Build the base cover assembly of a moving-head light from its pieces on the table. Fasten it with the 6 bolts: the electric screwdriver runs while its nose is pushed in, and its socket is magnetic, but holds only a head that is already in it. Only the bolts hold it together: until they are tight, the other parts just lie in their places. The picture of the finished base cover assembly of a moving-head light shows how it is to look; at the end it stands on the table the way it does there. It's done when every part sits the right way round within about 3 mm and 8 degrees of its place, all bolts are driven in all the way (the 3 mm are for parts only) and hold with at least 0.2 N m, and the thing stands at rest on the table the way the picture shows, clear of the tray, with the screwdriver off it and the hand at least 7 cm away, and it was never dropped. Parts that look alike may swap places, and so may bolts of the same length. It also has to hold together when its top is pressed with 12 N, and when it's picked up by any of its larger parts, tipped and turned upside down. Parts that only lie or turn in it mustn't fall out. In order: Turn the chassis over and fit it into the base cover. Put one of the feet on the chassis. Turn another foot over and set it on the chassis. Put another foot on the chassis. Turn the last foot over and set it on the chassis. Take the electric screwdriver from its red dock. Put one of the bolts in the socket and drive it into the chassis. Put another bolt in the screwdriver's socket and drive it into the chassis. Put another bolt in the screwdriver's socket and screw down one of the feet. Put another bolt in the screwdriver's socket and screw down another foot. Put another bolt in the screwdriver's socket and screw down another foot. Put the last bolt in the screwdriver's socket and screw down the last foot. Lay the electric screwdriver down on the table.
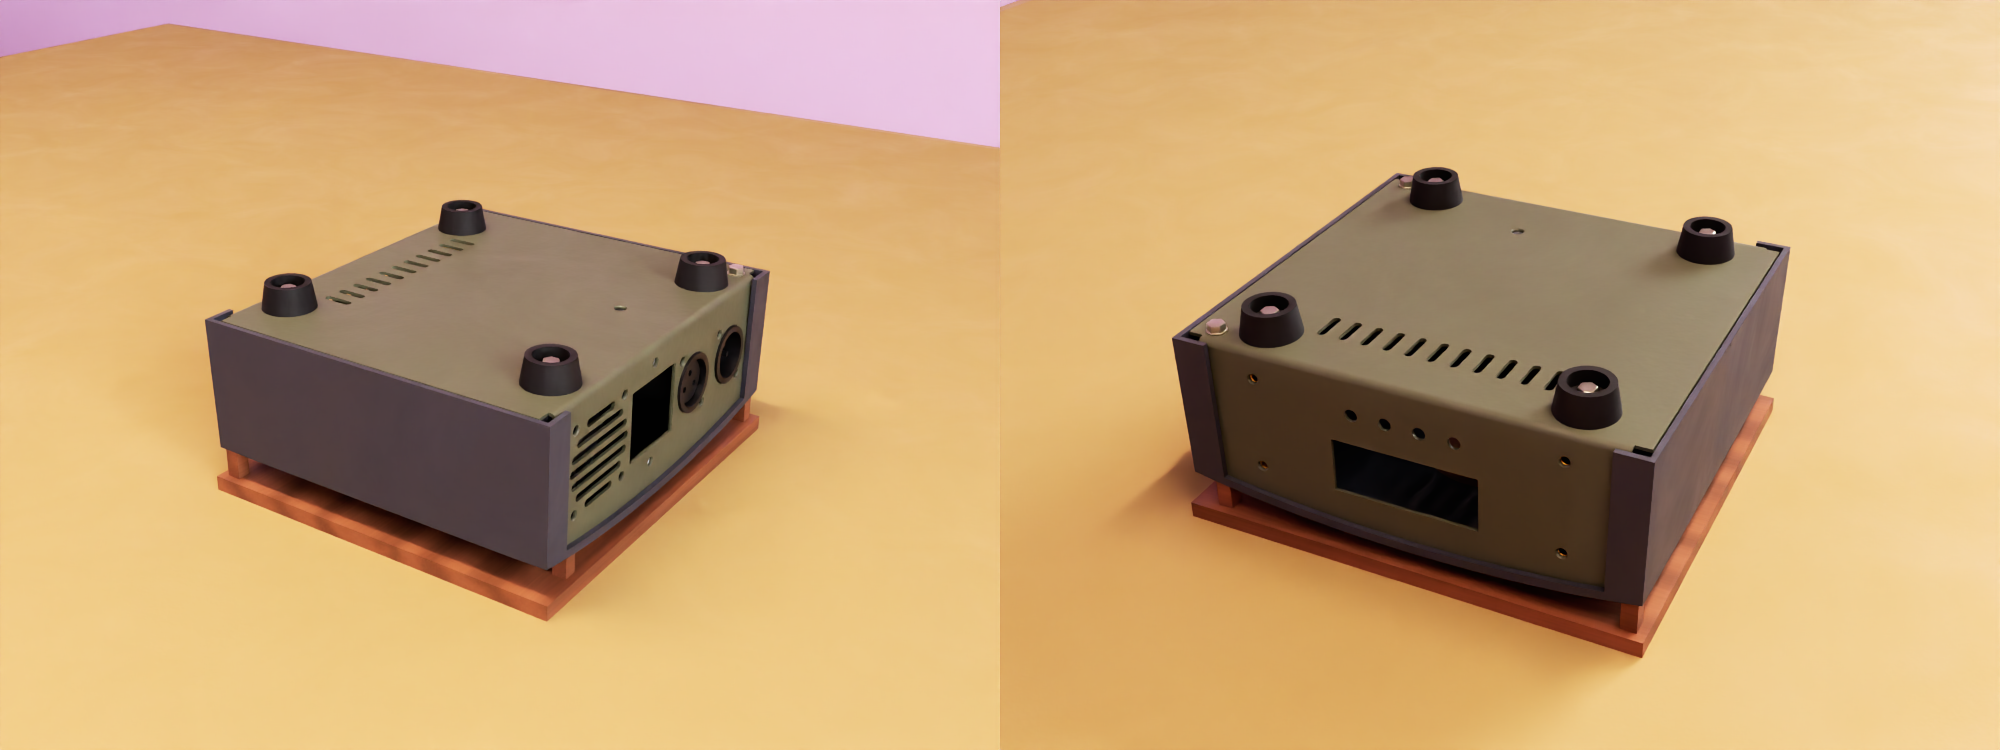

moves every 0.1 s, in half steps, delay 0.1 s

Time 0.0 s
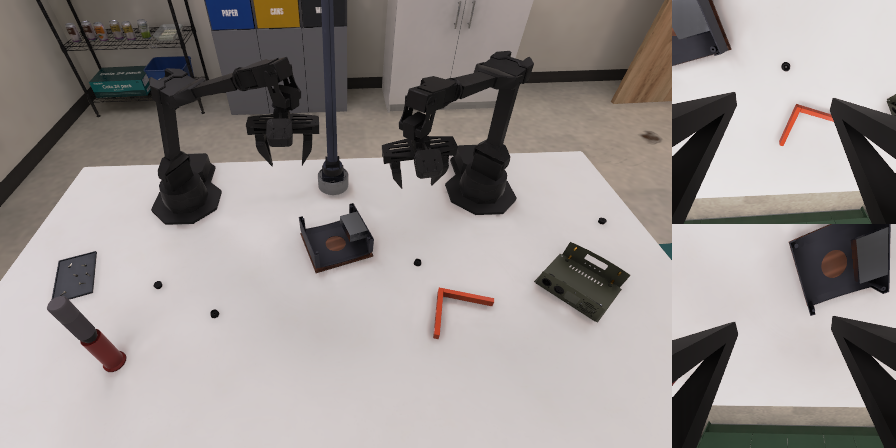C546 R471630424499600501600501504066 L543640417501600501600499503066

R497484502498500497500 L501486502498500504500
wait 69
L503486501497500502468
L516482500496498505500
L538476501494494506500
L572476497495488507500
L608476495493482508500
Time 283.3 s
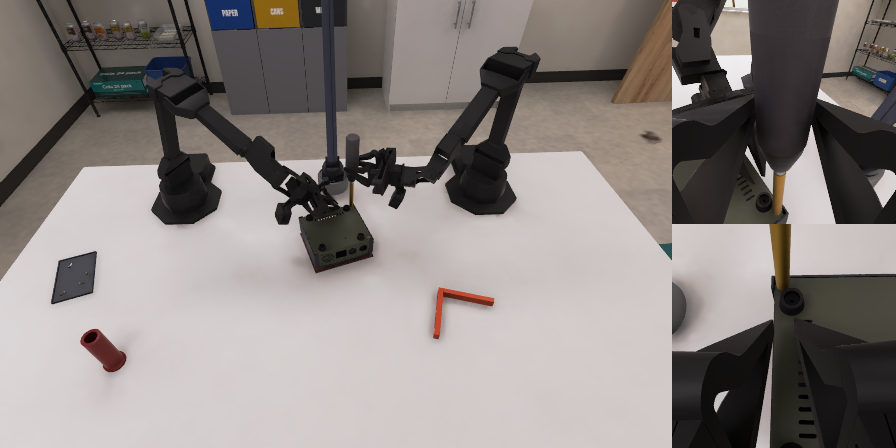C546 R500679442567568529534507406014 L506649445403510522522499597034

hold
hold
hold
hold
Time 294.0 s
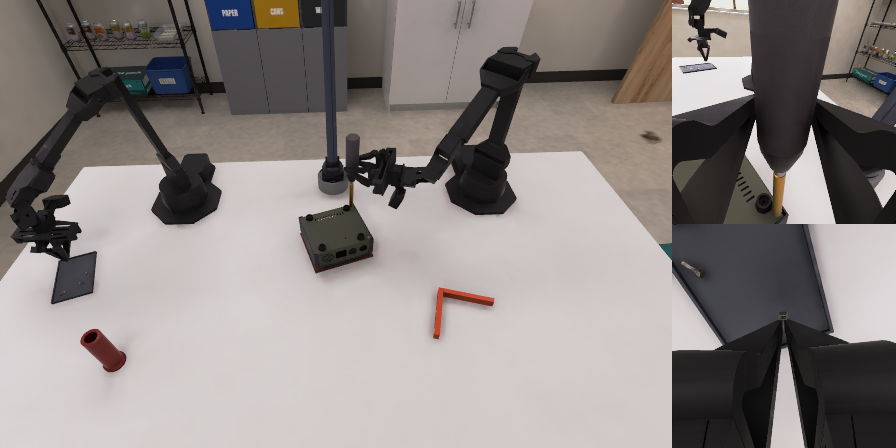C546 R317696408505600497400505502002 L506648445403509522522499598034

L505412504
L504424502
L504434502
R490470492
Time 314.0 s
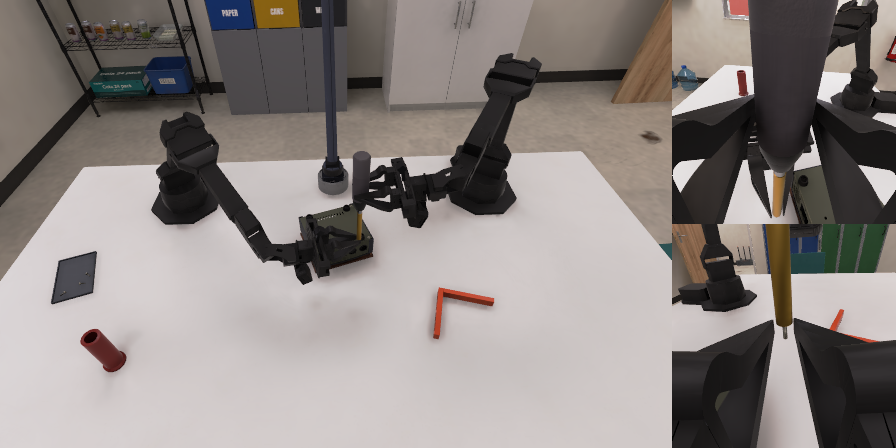C546 R512660392597503523522505403014 L512625394402508484484500599034

R487466501 L493460504
R470456501493500495500 L482462508495500507500
R448456502489498502500 L458468520
R424462509485498511500 L430480534496502505500
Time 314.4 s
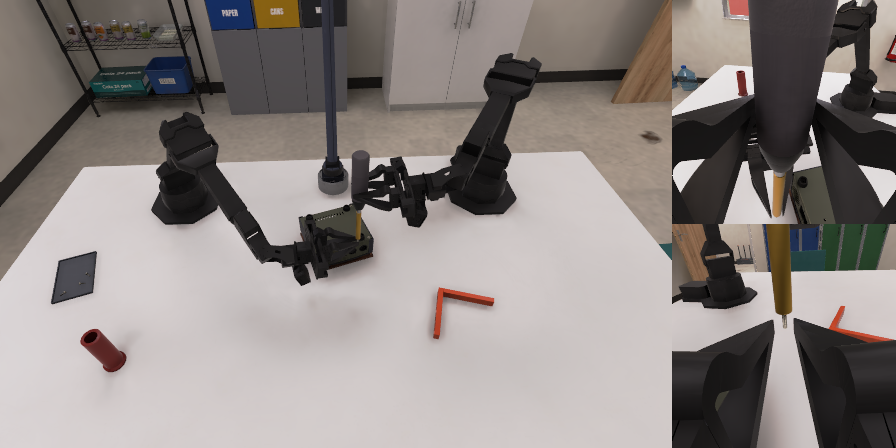C546 R510662392597505523522506403014 L511625394402508485484500599034

R404476519483496522500 L404496547497504502500
R393502528481494534500 L388512558498506501500
R388522535480494542500 L393520555
R389534537480494544500 L409524546498504501500
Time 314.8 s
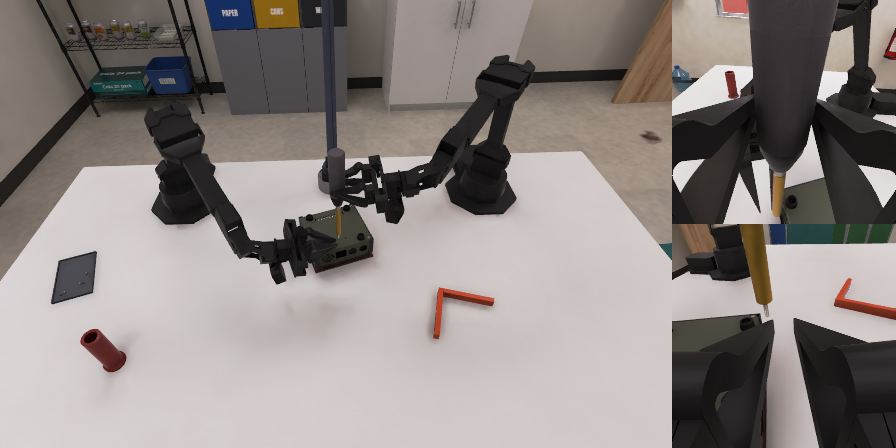C546 R496666395595520525525505403014 L497629401401510487486500599034

R405528532480496537500 L438522529499502503500
R428514524483496526500 L465524516501502502500
R455496515487498514500 L485516506
L496506500
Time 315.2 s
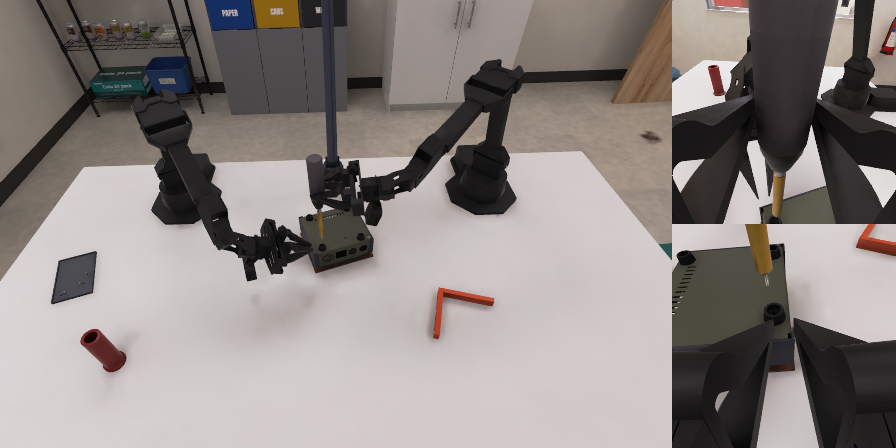C546 R483676400587542526527504404014 L488637405401512489488500599034

L499498503
R496466498 L500492504
hold
hold
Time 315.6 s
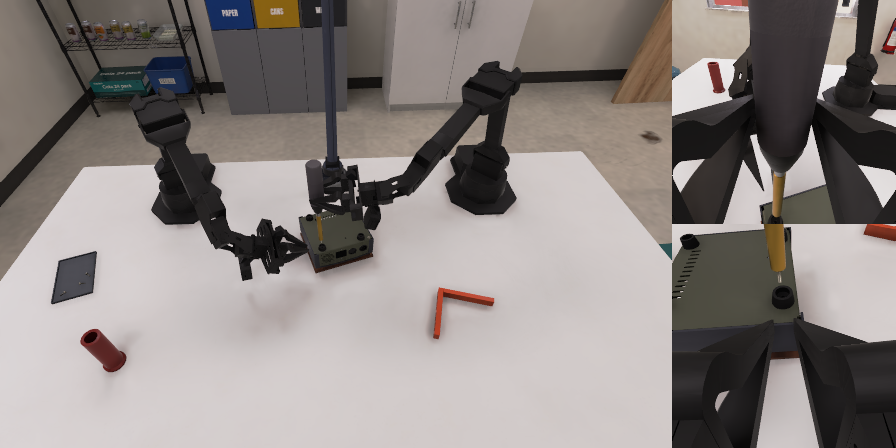C546 R481678401586544527528505404014 L488640405401512488488500599034

hold
hold
hold
hold
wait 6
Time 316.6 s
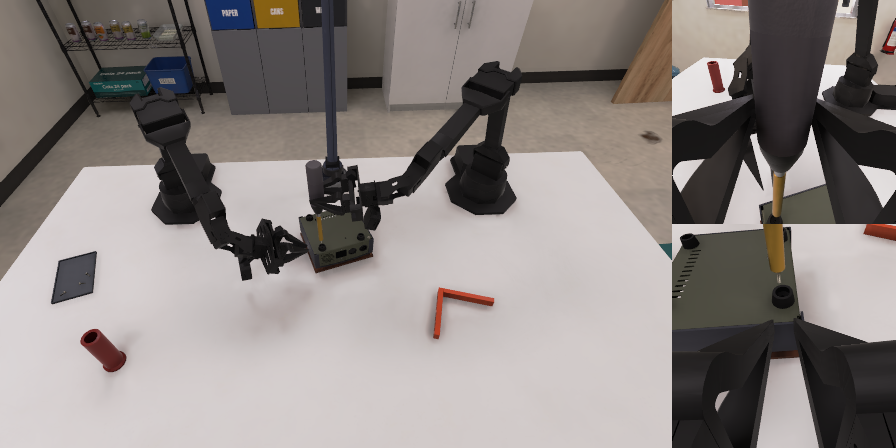C546 R481678401586544527527505404014 L488640405401512488488500599034

hold
hold
hold
hold
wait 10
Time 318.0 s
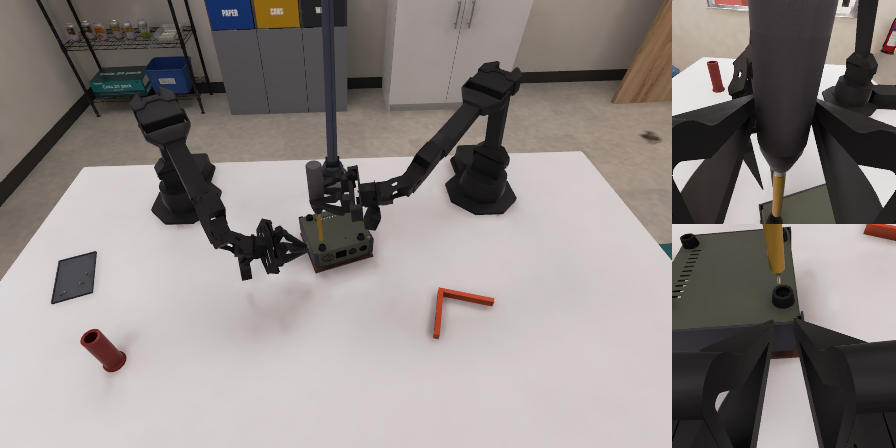C546 R481678401586544527527505404014 L488640405401512488488499599034

hold
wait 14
L499480503
L501484502
L503490501
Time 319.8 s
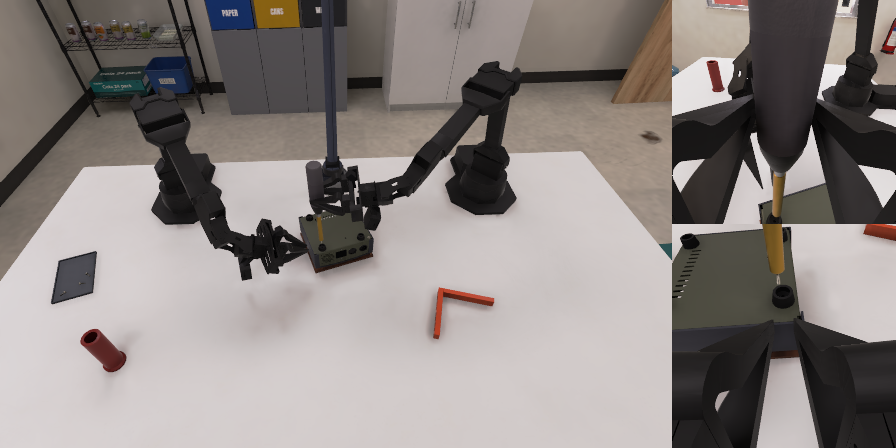C546 R481678401586544527527505404014 L488641405401512488488499599034

L504496500
L505498497
hold
hold
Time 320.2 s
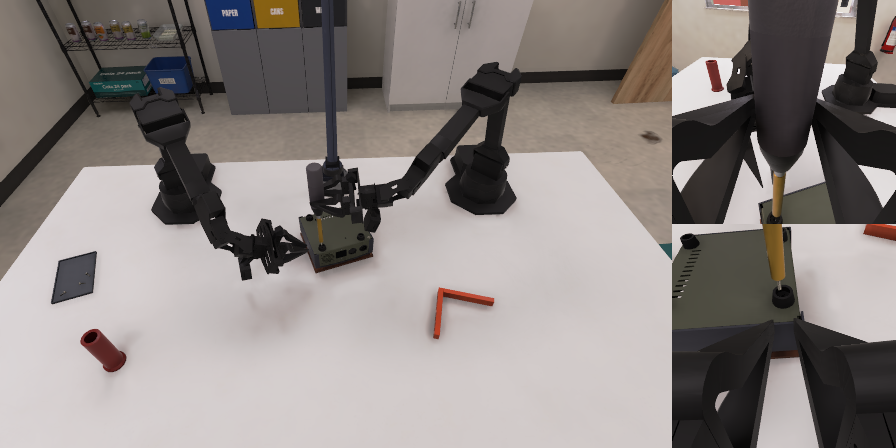C546 R481678401586544527527505404014 L488642405401512489489500599034

hold
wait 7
L503480501
hold
hold
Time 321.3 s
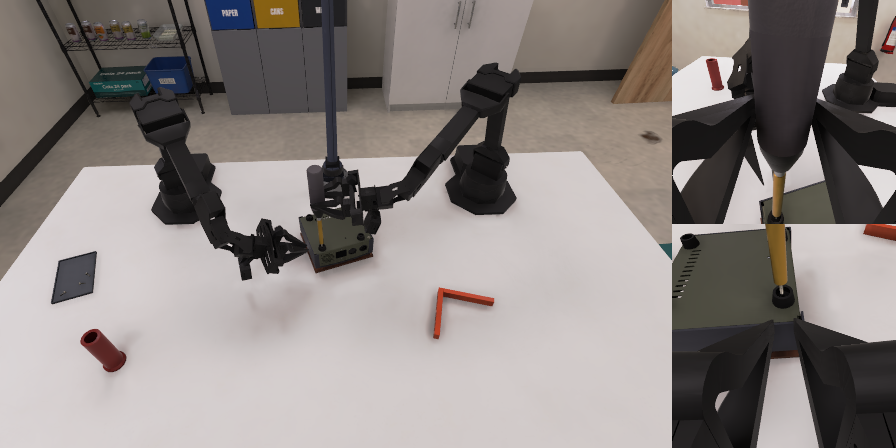C546 R481678401586544526527505404014 L488643405401512489488500599034

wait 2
L504482500
L503484498
L505486497
L503486498
L504488500
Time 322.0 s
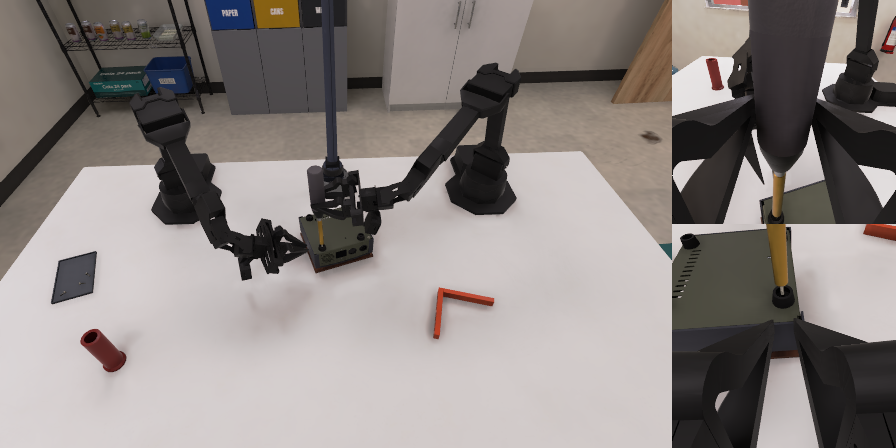C546 R481678401586544526527505404014 L488644405401512489489500599034

L503488501
hold
hold
hold
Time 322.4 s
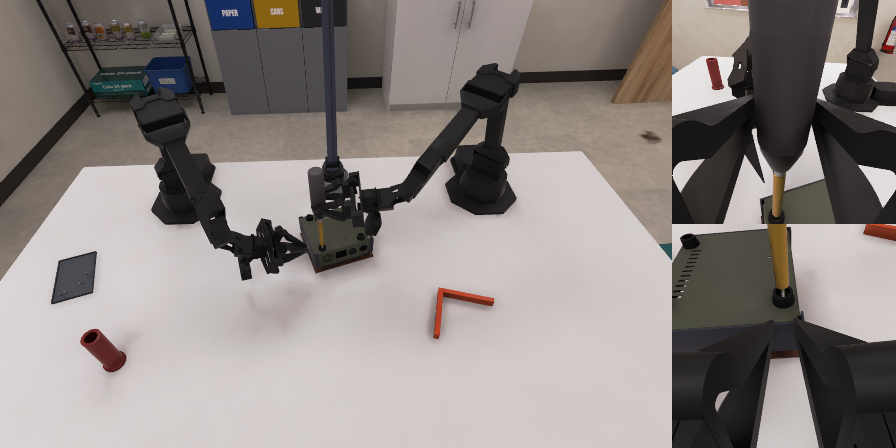C546 R481678401586544526527505404014 L488644405401512489489500599034

hold
hold
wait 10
L500482500
L500484500
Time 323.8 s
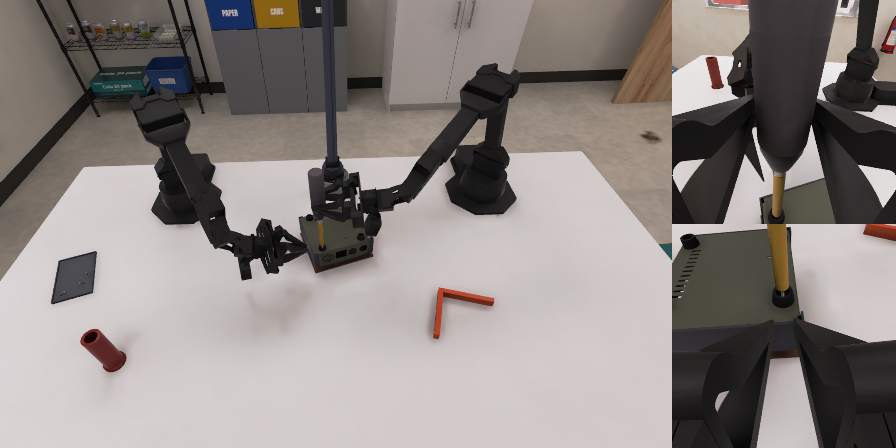C546 R481678401586544526527505404014 L488645405401512489488500599034

L502486499
L502486499
L500486500
L500486500
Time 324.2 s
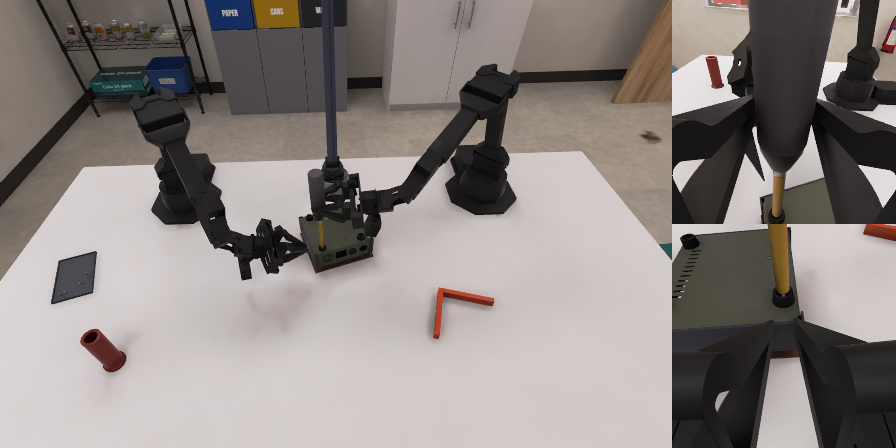C546 R480678401586544526527505404014 L488646405401512489489500599034

hold
L501484502
hold
hold
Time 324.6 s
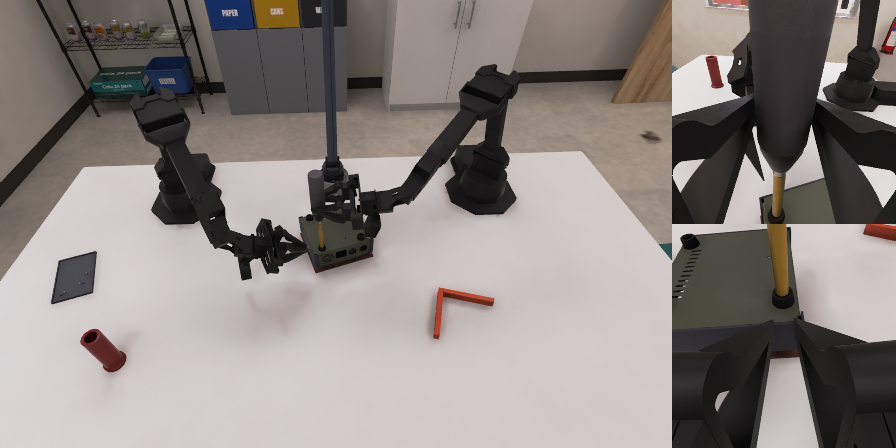C546 R480678401586544526527504404014 L488646404401512489488499599034

hold
hold
hold
hold
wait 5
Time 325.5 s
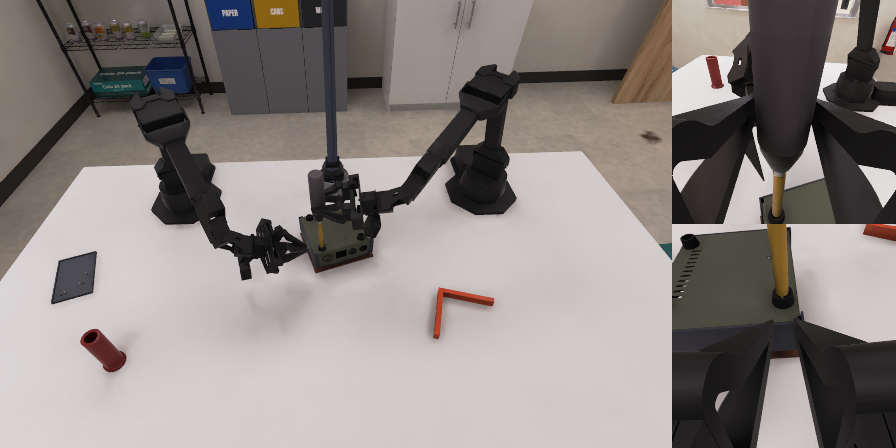C546 R480678401586544526527504404014 L488646404401512488488499599034

hold
L501486502
L504490500
L507500500
L510510501
L512520500
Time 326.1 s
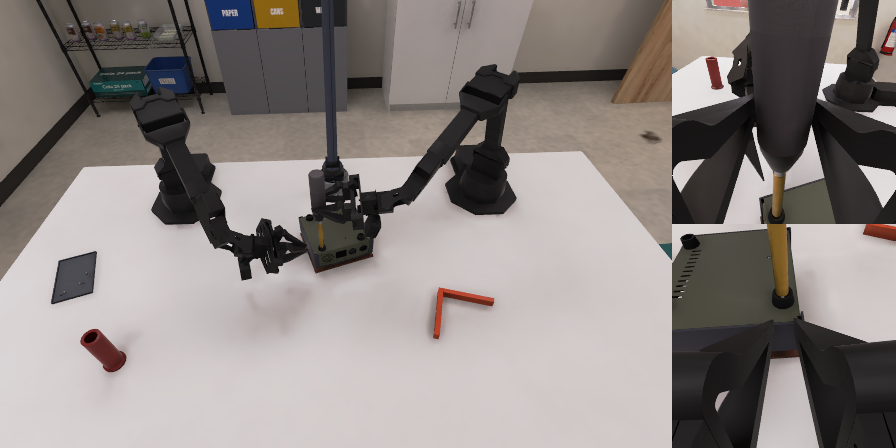C546 R480678401586544526527504404014 L489646405401511489488499599034

L505522497
L500520496
hold
hold
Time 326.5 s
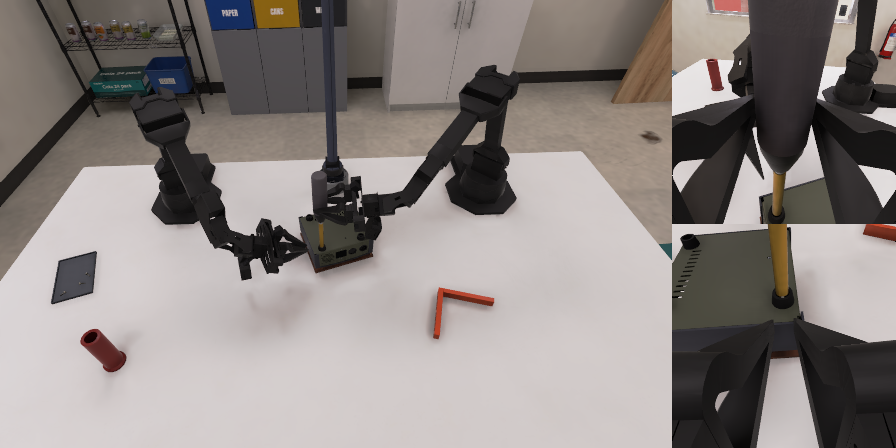C546 R480677401586544526527504404014 L489647404401509488488499599034

hold
hold
hold
hold
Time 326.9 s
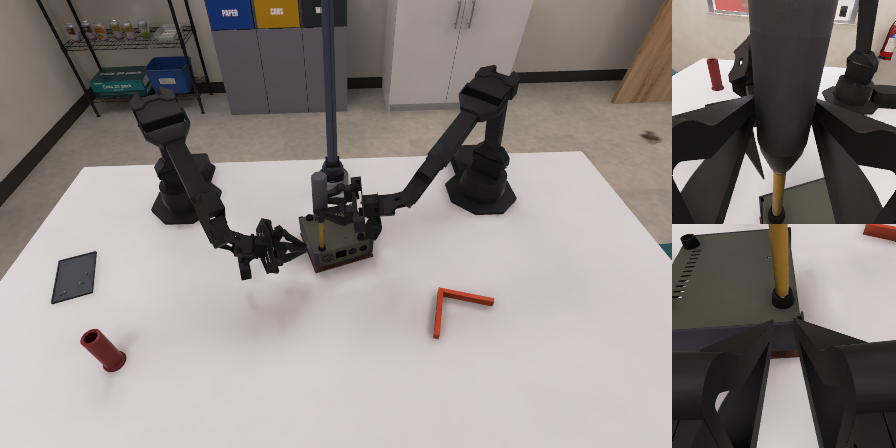C546 R480677401586544526527504404014 L489647404401509488488498599034

L497514499
hold
hold
hold
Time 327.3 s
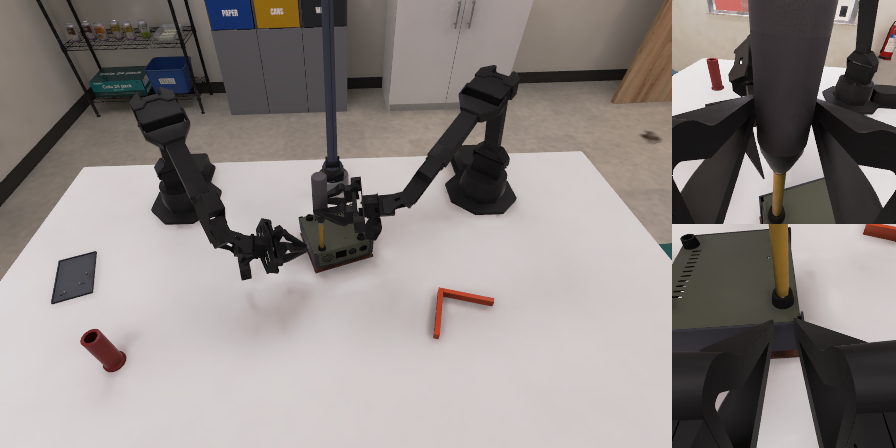C546 R480677401586544526527504404014 L489648404401509488488498599034

hold
hold
hold
hold
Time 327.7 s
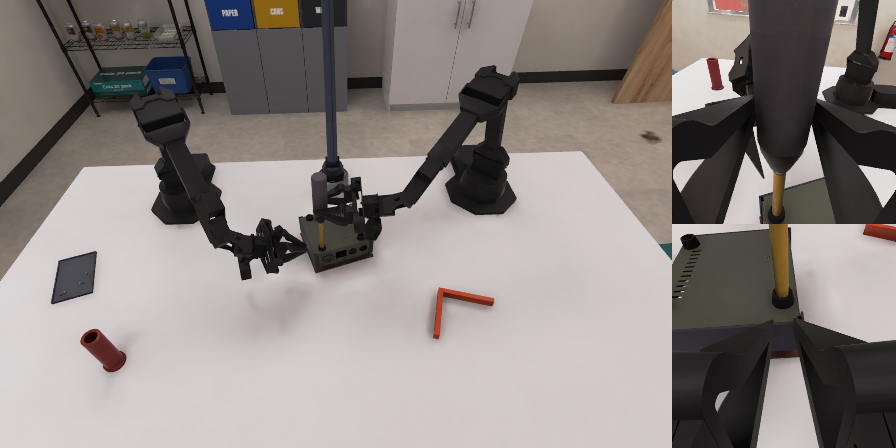C546 R480677401586544526527504404014 L489648404401509488488498599034

hold
hold
hold
hold
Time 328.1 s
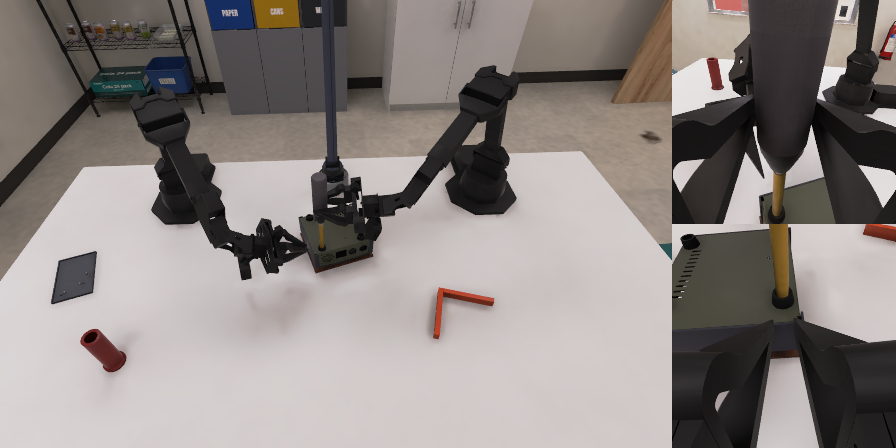C546 R480677401586544526527504404014 L489648404401509488488498599034

hold
hold
hold
hold
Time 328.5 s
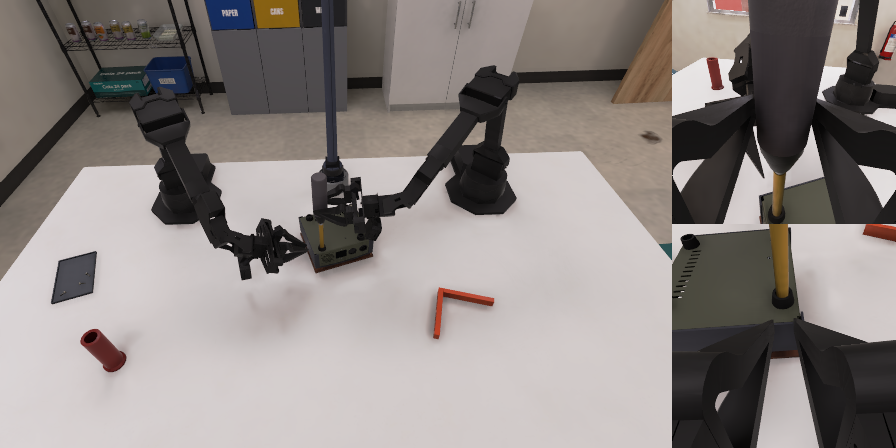C546 R480677401586544526527504404014 L489648404401509488488498599034

hold
hold
hold
hold
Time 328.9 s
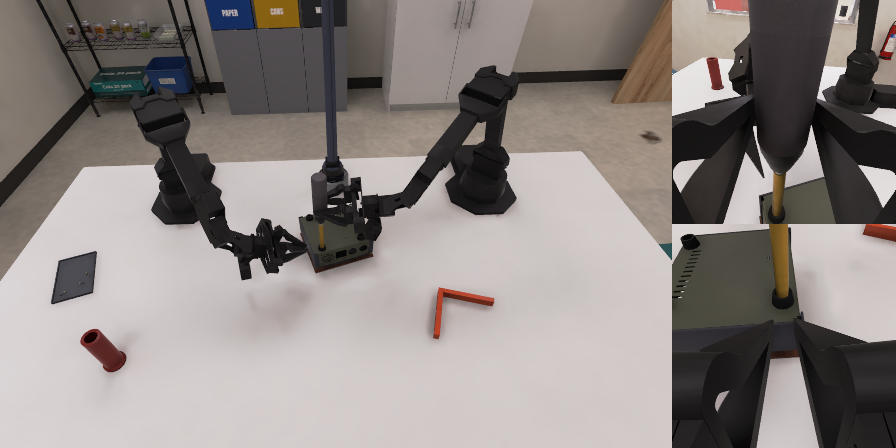C546 R480677401586544526527504404014 L489648404401509488488498599034

hold
hold
hold
hold
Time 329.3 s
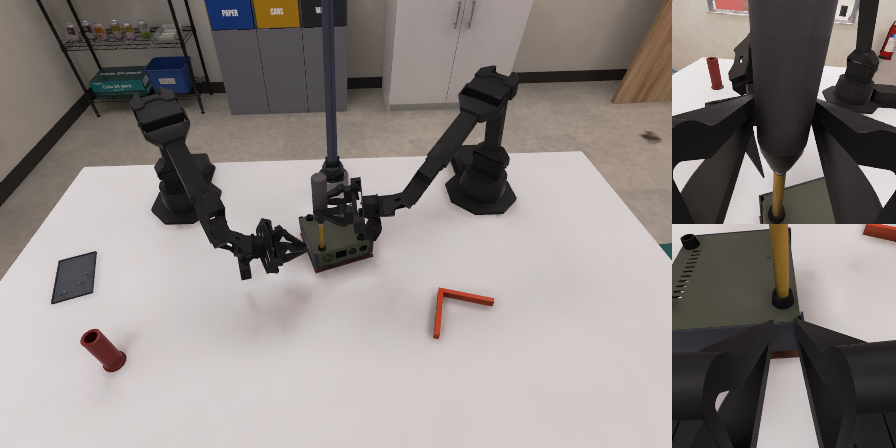C546 R480677401586544526527504404014 L489648404401509488488498599034

hold
hold
hold
hold
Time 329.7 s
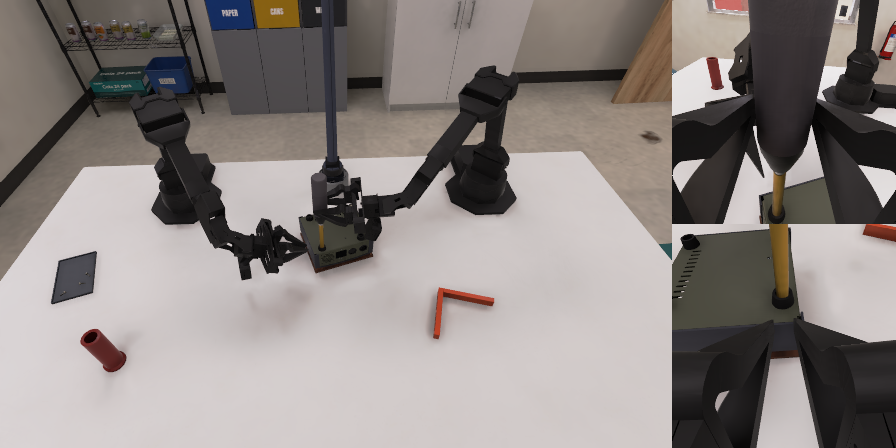C546 R480677401586544526527504404014 L489648404401509488488498599034

hold
hold
hold
R496462493493500495500
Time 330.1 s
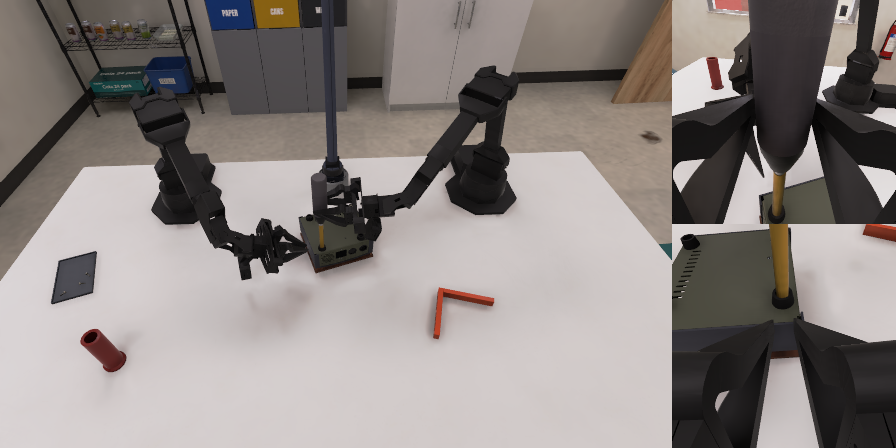C546 R480677401586544526527504404014 L489648404401509488488498599034

R481454491490498494500
R456446489481496495500
R425438486464490493500
R400438487444482496500
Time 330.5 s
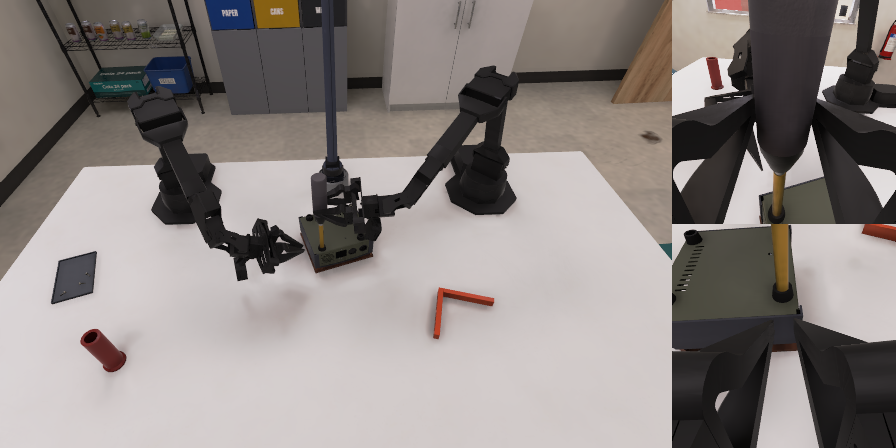C546 R477676400585545526528502404014 L489648404401509488488498599034

R382448488427476498500
R374458490417470500500
R371468494411464503500
R370474495409460507500
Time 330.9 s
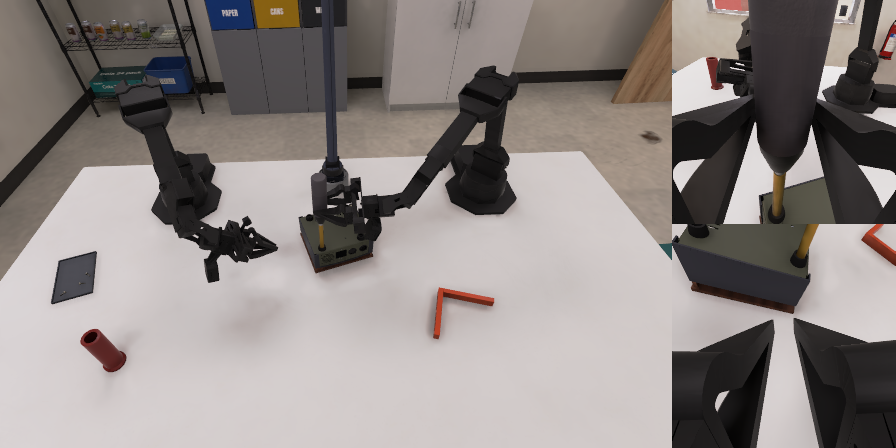C546 R460673398582554520541469414014 L489648404401509488488498599034

R367476494411456510500
R365478495412454512500
R363482495414452515500
R363486495416448519500
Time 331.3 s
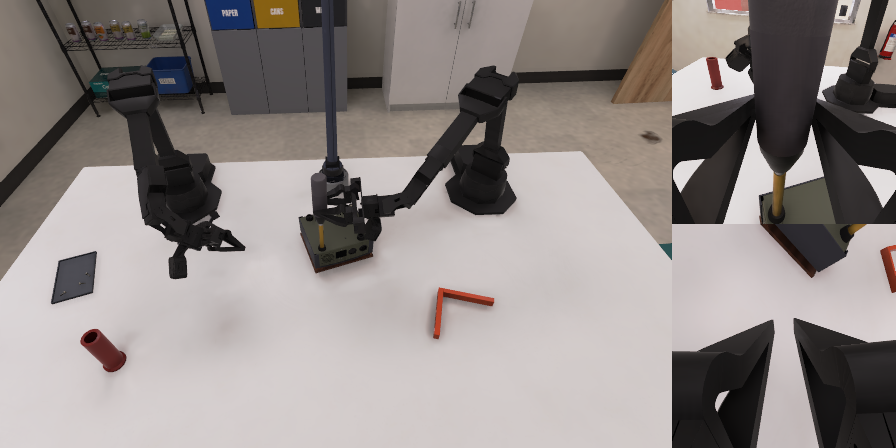C546 R440673397575566512561440449014 L489648404401509488488498599034

R362488493420446521500
R362488493424442524500
R360490494427440526500
R357492493429436530500
